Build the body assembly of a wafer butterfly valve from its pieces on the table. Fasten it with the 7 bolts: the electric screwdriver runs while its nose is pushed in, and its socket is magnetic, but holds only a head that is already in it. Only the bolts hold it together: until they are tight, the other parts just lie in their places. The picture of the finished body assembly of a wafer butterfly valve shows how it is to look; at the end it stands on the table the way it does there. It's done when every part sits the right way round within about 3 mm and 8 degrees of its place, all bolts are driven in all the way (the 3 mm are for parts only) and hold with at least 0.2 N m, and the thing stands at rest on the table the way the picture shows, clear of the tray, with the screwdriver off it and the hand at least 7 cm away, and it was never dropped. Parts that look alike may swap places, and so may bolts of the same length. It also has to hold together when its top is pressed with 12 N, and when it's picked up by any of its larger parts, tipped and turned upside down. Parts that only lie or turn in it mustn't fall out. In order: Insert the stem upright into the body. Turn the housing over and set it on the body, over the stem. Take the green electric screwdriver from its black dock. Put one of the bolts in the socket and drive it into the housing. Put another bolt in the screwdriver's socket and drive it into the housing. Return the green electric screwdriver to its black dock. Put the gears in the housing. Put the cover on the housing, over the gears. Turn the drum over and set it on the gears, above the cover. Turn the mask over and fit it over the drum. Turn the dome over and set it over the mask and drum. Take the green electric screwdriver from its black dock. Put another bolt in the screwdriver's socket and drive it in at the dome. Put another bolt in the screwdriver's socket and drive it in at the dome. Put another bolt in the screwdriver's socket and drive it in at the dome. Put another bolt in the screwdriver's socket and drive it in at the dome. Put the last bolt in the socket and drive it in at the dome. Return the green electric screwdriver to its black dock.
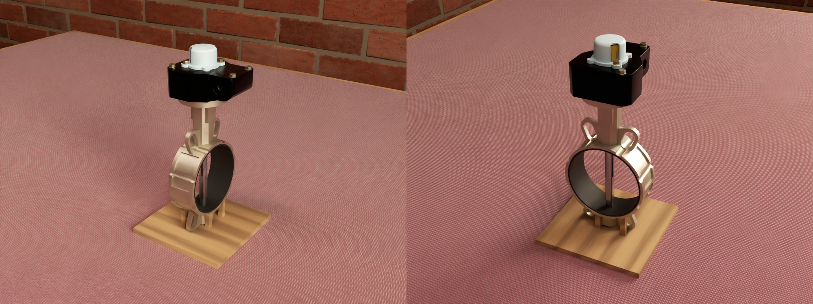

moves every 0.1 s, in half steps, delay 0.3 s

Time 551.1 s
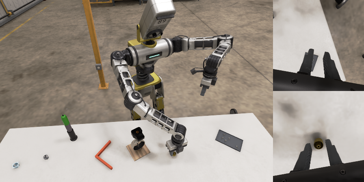C541 R550734374500600500593500536033e491650404 L594665431499600500551500586023e633613491

hold
hold
hold
hold
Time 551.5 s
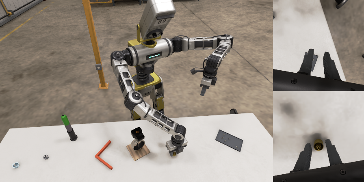C541 R550734374500600500593500536031e492650404 L594665431499600500551500586023e633613491

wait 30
R500498500
R500486500
R500470500502500499500
R497452502504506495500
R493440508504512489500
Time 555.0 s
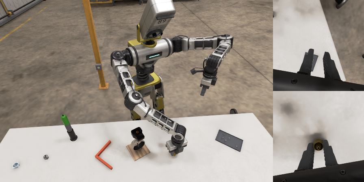C541 R550734374500600500593500536021e492650404 L594665431499600500551500586023e633613491

R488432514507522482500e431456474
R484424519511530474500
R481420524516538468500
R479416528521544465500
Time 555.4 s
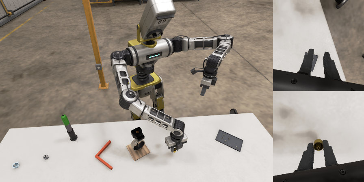C541 R549721376508600502596491527021e481642399 L594665431499600500551500586023e633613491

R477414529525544464500
R476414528527542463500
R476414528531542465500
R476410528535540467500
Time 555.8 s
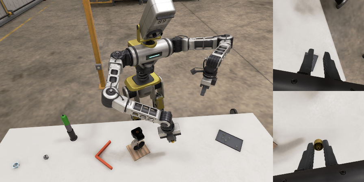C541 R544702382535593509594465494021e457636398 L594665431499600500551500586023e633613491

R476410528538538467500
R476410528539536466500
R476410528542532466500e427492539
R475410526545528467500
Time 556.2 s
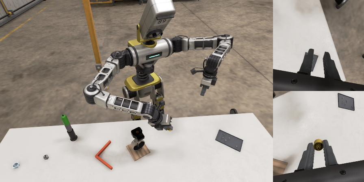C541 R539685387559580514577450461021e441635402 L594665431499600500551500586023e633613491

R476414525545526469500
R476420525544522472500
R478428521539516476500
R482442516530512480500
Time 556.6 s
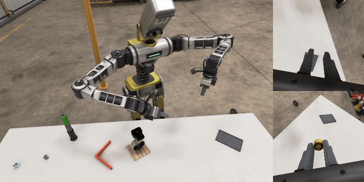C541 R533665393580556519551452429021e425633410 L594665431499600500551500586023e633612491

R490466510519506489500
hold
hold
R502500499
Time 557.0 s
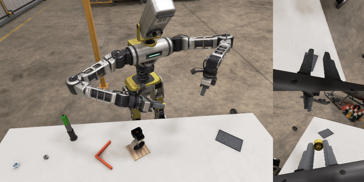C541 R529651397590537522535466413021e416632418 L594665431499600500551500586023e634612491

hold
hold
B500500501
R503500500 L502500503 B500500506
R511500502500498500500 L507500510500498500500 B500500514
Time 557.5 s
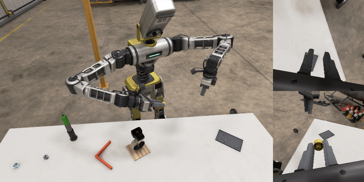C541 R529650398590536523535467412021e415632418 L594665431499600500551500586023e634612491

R521500505500494500500 L514500515500494500500 B500500523
R526500505500492500500 L519500519500492500500 B500500532
R528500507499494498500 L519500523500492500500 B500500540
R529500509500494500500 L516500525500494500500 B500500547
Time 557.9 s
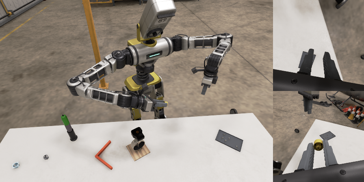C541 R534650398590536526539467414021e418633415 L597665435500600500548500588023e634612495

R526500508500494500500 L515500524500494500500 B500500553
R524500509500494500500e524498485 L513500520500494500500 B500500560
R520500510500494500500 L510498520500494500500e502502523 B500500565
R517498510500494500500 L510498520500494500500 B500500570
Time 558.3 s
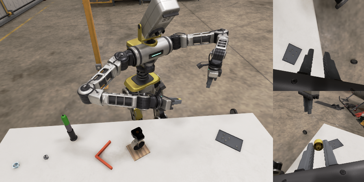C541 R556650406582536545556467424021e441634398 L610665455500600500528500596023e636613522

R516500511500496500500 L506500518500494500500 B500500574
R513504510500496500500 L505504516 B500500578
R512500509 L502500513500498500500 B500500580
R508498507500498500500 L500498510500498500500 B500500581
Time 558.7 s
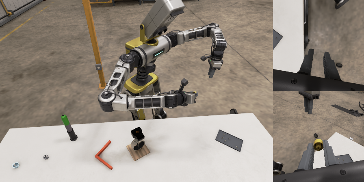C541 R577650418570536562571467438021e463633387 L619664478500600500506500600023e632613545

R504498505 L500498507500498500500 B500500581
R501500502 B500500580
B500500579
R498500497 L500500497 B500500577
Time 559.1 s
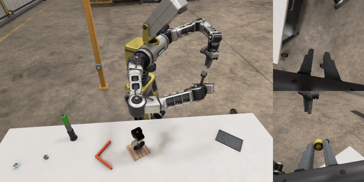C541 R601650442549536580586467462021e505634378 L623665511500600500476500597023e614614583

R496500495 L501500494 B500500574
R495500494499502498500 L501500492500502500500 B500500570
R494500489499504498500 L503500488500504500500 B500500565
R495500486500504500500 L504500485500504500500 B500500560
